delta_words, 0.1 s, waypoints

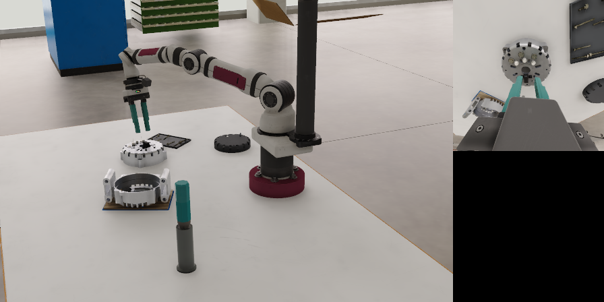R -303 694 2010, 15 96 -24, 81 2 58, 26. Camera 1561, -1 36 93, 100 2 0

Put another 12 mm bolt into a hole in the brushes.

R left 3 up 1 away 29 tipaway 2 cw 12 tipleft 3
